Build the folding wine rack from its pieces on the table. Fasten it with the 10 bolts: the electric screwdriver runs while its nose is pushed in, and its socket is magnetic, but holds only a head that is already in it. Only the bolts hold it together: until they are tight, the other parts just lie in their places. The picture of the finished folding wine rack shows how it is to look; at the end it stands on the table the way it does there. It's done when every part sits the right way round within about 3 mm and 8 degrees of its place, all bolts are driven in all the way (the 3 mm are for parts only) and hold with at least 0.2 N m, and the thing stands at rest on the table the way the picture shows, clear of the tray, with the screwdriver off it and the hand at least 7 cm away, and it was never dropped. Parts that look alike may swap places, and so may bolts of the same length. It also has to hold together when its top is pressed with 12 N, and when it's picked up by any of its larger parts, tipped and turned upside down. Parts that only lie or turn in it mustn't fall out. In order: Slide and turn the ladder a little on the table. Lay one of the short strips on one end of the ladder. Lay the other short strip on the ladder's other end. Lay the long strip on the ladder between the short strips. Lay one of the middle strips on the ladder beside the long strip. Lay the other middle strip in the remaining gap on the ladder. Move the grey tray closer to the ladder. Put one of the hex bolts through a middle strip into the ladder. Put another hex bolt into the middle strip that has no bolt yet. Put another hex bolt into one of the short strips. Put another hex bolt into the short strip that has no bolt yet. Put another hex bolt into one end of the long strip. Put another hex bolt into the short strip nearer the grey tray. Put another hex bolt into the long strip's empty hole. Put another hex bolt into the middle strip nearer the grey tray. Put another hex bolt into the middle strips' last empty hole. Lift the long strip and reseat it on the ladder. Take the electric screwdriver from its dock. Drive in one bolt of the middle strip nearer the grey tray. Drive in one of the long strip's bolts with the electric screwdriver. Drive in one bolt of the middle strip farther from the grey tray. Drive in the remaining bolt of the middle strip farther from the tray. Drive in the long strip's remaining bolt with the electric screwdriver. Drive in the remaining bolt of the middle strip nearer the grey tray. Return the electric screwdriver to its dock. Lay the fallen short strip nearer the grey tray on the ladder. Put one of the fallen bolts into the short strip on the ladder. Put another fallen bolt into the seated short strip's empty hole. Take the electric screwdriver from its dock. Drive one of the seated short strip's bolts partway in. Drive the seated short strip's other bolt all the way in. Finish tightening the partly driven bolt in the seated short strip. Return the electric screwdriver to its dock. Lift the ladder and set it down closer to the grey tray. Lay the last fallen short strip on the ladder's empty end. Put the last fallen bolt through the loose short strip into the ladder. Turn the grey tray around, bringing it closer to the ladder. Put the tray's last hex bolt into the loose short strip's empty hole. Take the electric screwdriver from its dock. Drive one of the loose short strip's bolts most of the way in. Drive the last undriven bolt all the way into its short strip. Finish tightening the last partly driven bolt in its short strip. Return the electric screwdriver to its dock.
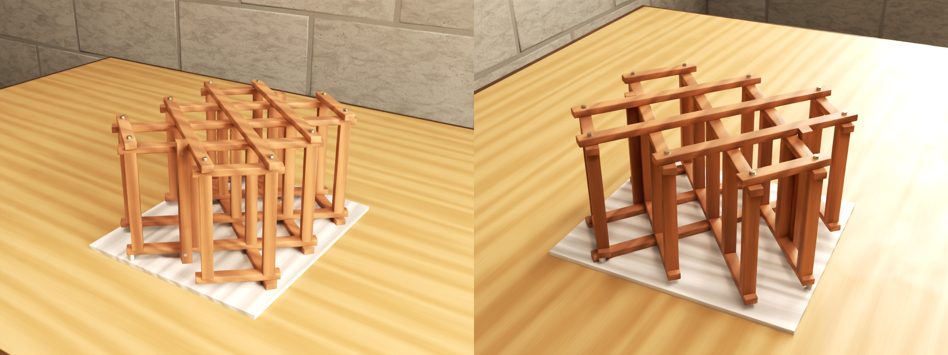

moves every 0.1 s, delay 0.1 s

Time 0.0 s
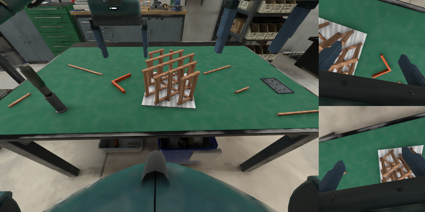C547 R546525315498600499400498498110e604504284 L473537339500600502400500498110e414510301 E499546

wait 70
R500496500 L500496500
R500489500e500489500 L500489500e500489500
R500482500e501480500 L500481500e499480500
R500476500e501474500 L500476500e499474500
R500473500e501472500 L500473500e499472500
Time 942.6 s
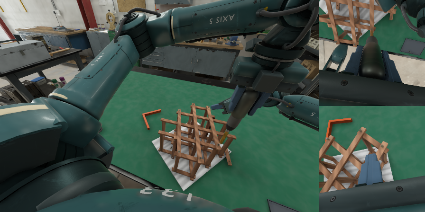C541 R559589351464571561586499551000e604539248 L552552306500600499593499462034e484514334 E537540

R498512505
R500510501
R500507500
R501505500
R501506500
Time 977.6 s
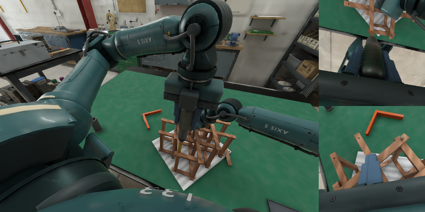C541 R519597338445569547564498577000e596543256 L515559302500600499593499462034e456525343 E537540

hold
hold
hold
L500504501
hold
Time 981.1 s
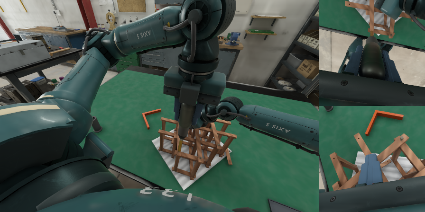C541 R519595338445569547564498577000e596542256 L515555302501600499593499462034e456523343 E537540

hold
hold
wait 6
R501509499 L501499501
R501508498 L501497502e497494499
R501504498 L501496506e493490498
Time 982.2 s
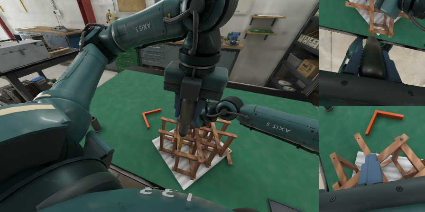C541 R519595338445569547564498577000e596542256 L515553302501600499593499462034e456521342 E537540

R501499499 L501494512e490488497
R502494500 L503494520e487489496
R504488501 L504496529
R511487502500502500500 L505498535e488498499
R519491504500505500500 L506499538e489495498
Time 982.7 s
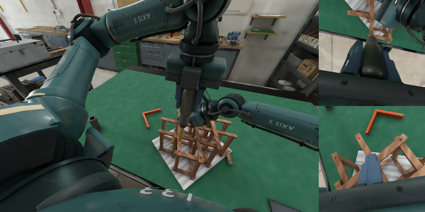C541 R520592337446571546564498577000e596540256 L516550310500600499593499462034e451516341 E537540

R527496505500508500500 L506499538500500500500
R533498506500510500500 L506500538
R532501507500509500500 L506500538
R525506505500506500500 L505500538
R516509503500504500500 L505500538e501497500
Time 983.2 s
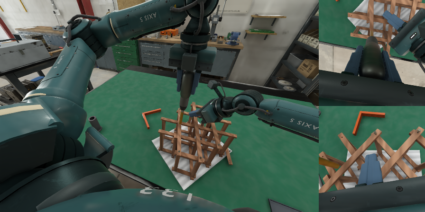C541 R534590340453571553573498568000e601537251 L519550330500600498593499462034e448517341 E537540

R507511501 L505500538e502491498
R502511500 L505498537
R500510500 L504498533
R500507500 L503499526
R500507499 L502499516
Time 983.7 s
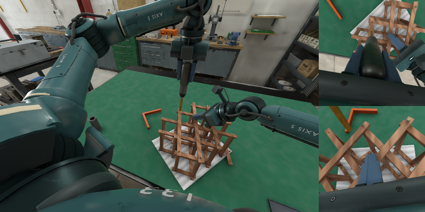C541 R538595341455570555576498565000e602540250 L522551350500600498593499462034e450517341 E537540

R500508499 L501499508
hold
R500508499
hold
hold
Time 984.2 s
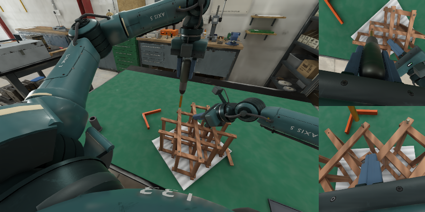C541 R538595341454570555576498565000e603541250 L522551354500600499593499462034e452517341 E537540

hold
hold
hold
hold
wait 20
L501502502
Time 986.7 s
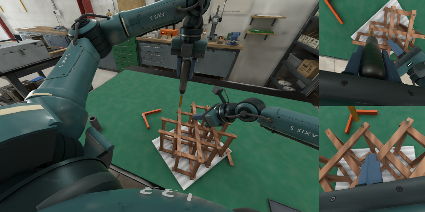C541 R538595341454569556576498565000e603541250 L522551354500600499593499462034e452517341 E537540

L502506503
L502509504
L502510503
L501509503
L501508501
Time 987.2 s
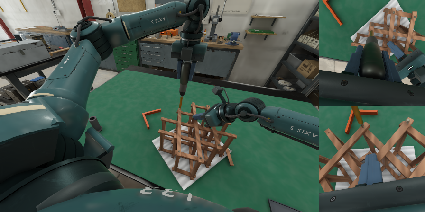C541 R538595341454569556576498565000e603541250 L523554355500600499593499462034e452518342 E537540

L500506501
L500506501
L500506501
hold
hold
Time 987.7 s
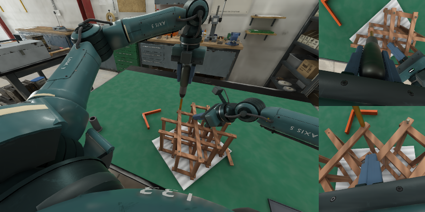C541 R538595341454569556576498565000e603541250 L523556356501600499593499462034e452519342 E537540

L500505501
hold
hold
hold
L500505502
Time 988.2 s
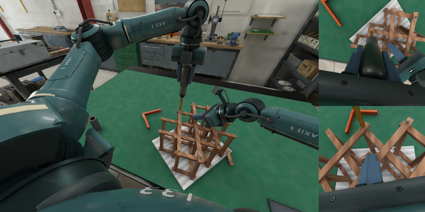C541 R538595341454569556576498565000e603541250 L523556356500600499593499462034e452519342 E537540

hold
hold
L500505501
hold
hold
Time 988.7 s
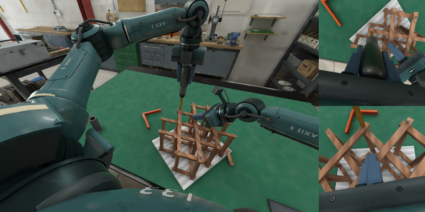C541 R538595341454569556576498565000e603541250 L523557356500600499593499462034e452520342 E537540

L500505501
hold
hold
L500506501
hold
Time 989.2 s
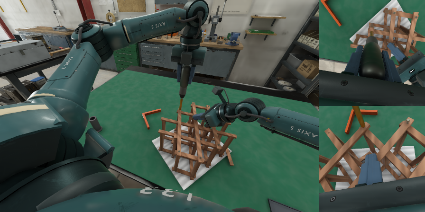C541 R538595341454569556576498565000e603541250 L523557356500600499593499462034e452520342 E537540

L500505501
hold
hold
hold
hold
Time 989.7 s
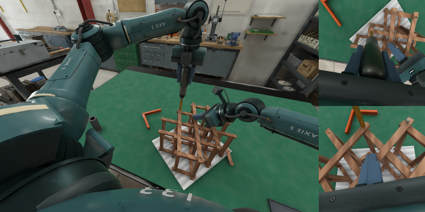C541 R538595341454569556576498565000e603541250 L523557356500600499593499462034e452520342 E537540

Le506530507
hold
hold
hold
L500505501
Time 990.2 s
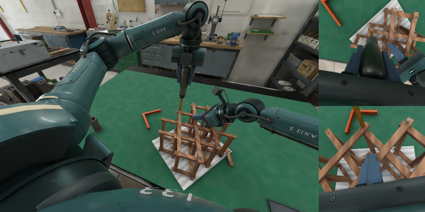C541 R538596341454569556576498565000e603541250 L523558356500600499593499462034e453527344 E537540

hold
hold
L501506501
hold
L500505501
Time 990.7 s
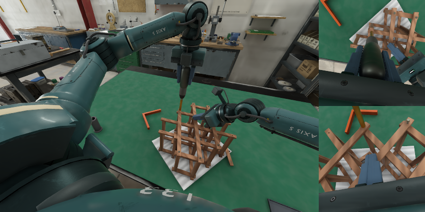C541 R538596341454569556576498565000e603541250 L523558356500600499593499462034e453527344 E537540

hold
L500505501
hold
hold
hold
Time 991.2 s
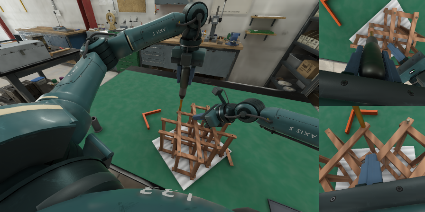C541 R538596341454569556576498565000e603541250 L523558356500600499593499462034e453527344 E537540

hold
L500506501
hold
hold
hold
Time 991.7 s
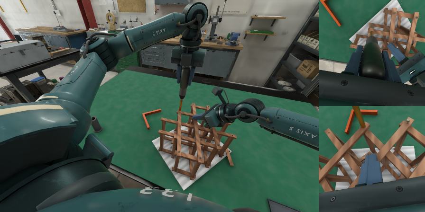C541 R538596341454569556576498565000e603541250 L523558356500600499593499462034e453528344 E537540

hold
hold
hold
hold
hold
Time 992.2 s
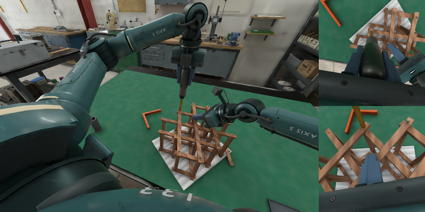C541 R538596341454569556576498565000e603541250 L523558356500600499593499462034e453528344 E537540

hold
L500506501
hold
hold
hold
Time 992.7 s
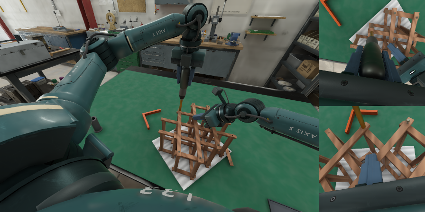C541 R538596341454569556576498565000e603541250 L523558356501600499593499462034e453528344 E537540

hold
hold
hold
hold
hold
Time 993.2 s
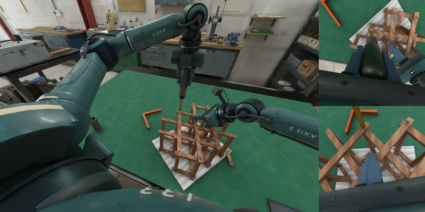C541 R538596341454569556576498565000e603541250 L523558356500600499593499462034e453528344 E537540

hold
hold
hold
hold
Le507524503
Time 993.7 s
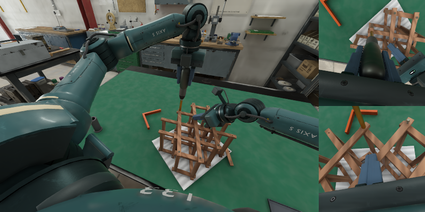C541 R538596341454569556576498565000e603541250 L523558356501600499593499462034e453528344 E537540

hold
hold
L500502501e499497499
L500499501
L501497501e499493499
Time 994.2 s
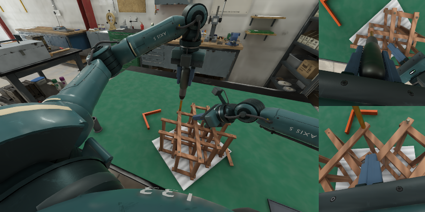C540 R538595341454569556576498565000e603541250 L523558356501600499593499462034e455532344 E537540

L501496501
L500494501e498490499
L500491500
L500490500e499488498
L501493500
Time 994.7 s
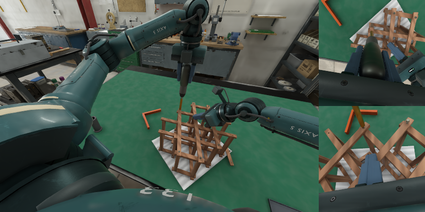C541 R538595341454569556576498565000e603541250 L523555356500600499593499462034e455528344 E537540

L500495501
hold
hold
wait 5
L501499501
L501498501e500494499
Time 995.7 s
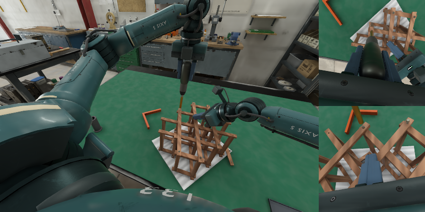C541 R538595341454569556576498565000e603541250 L523553355500600499593499462034e454526343 E537540

L504496502
L510494506e508487498
L517494511e516483496
L526495516500501500500e526480494
L531498518e533483492
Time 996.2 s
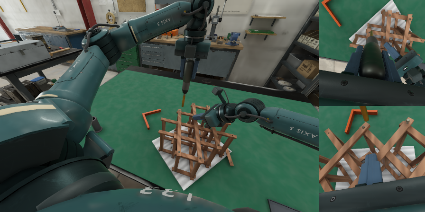C541 R538596341454569556576498565000e603541250 L526552357500600499593499462034e458521342 E537540

L532499518
L528499516
L520499512
L511500507
hold
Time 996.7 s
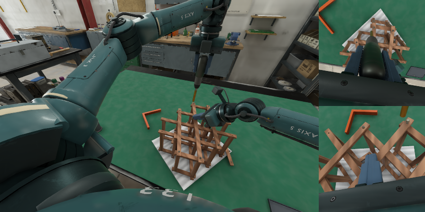C541 R538595341454569556576498565000e603541250 L542551366500600498592500461034e475516338 E537540

L501500501
hold
hold
hold
hold
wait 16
